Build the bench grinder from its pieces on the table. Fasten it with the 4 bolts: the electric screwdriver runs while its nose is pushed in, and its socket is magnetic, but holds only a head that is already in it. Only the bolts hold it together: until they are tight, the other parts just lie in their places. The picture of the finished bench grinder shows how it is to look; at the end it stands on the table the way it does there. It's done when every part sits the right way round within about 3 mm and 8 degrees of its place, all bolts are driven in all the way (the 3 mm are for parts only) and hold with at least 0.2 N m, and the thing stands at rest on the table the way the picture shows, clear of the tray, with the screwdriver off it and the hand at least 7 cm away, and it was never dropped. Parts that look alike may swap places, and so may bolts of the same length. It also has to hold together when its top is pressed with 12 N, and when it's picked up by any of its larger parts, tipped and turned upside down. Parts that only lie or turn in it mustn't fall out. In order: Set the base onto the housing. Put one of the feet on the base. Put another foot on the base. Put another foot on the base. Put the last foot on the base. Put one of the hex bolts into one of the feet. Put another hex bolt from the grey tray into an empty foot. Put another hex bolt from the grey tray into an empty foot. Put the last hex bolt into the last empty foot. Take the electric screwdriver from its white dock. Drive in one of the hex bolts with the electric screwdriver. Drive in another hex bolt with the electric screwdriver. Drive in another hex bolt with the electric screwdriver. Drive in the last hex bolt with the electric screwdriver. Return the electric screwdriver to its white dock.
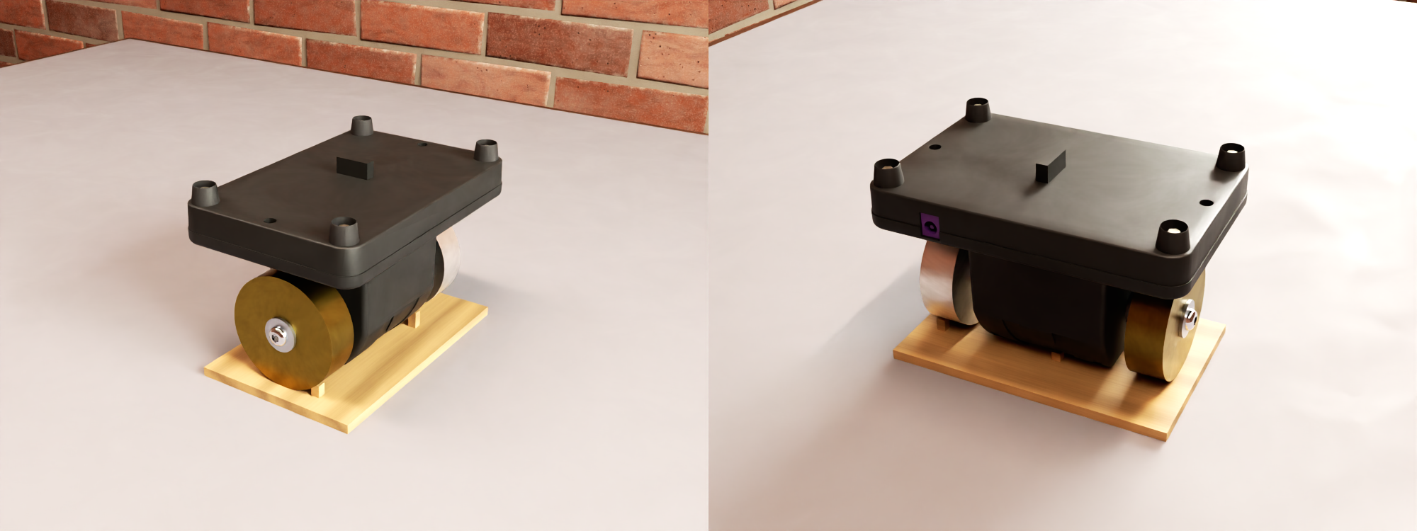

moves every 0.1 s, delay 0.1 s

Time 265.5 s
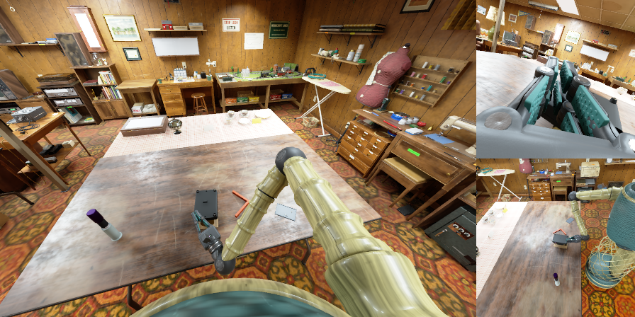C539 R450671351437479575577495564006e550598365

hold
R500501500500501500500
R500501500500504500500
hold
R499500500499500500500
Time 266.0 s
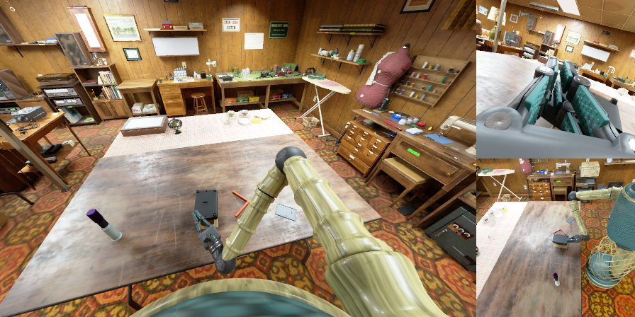C539 R450671351438479575578495563006e549598365

R500501499499497500500
R500501499500496500500
R500501500500499499500
R500501499500503499500
R500501499500504500500
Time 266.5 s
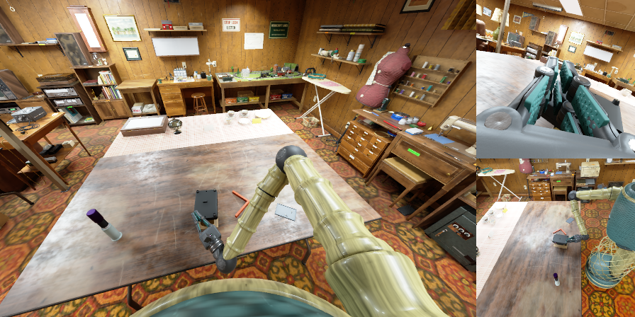C539 R450671351436479574576495565006e550597365

R499501500500501500500
R499500500500497500500
R500501500499496500500
R500501500499499500500
R499501500500501499500
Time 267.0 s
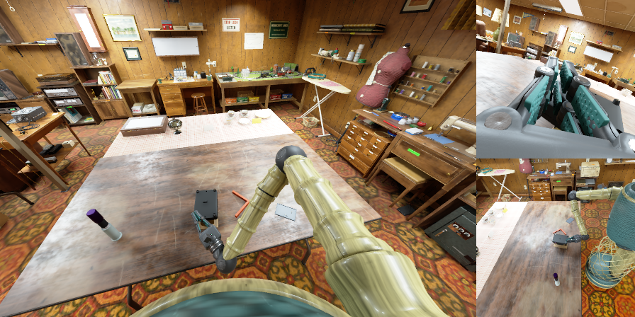C539 R450671351436479574576495565006e549597365

hold
hold
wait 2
Re361424481
hold
hold
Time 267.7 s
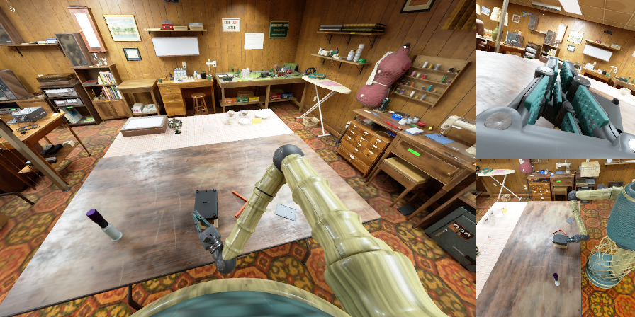C539 R449672350436480574576496565006e540593365

R501500504
hold
hold
hold
hold
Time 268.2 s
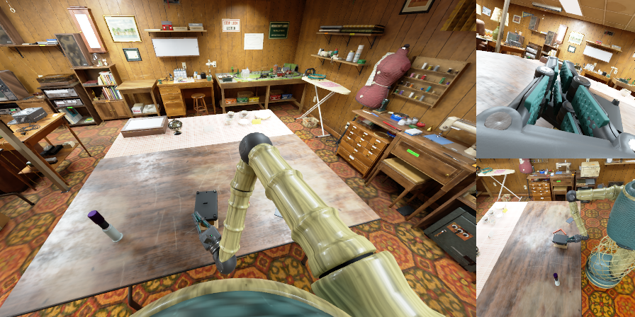C539 R449673351436479574576495565006e514580360

hold
hold
hold
R500501499500501500500
hold
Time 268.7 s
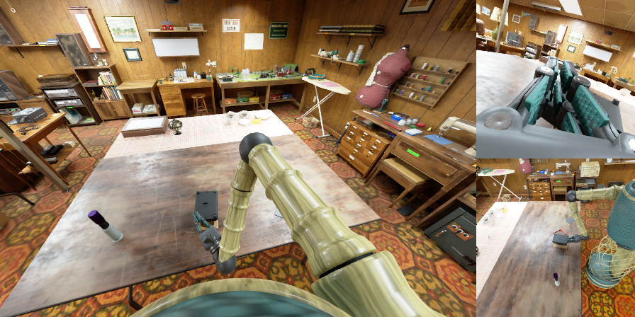C539 R449673351436479574576495565006e514580360

R500501500500500500503
hold
R500500500499500500507
hold
hold
